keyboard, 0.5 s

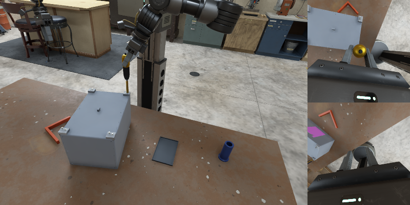R -567 320 1006, 13 97 -20, -73 23 64, 39. L -104 317 736, -47 88 7, 14 0 99, 34. Base. Camera 678, 3 58 81, 100 -5 0

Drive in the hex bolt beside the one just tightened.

L> f2 x34
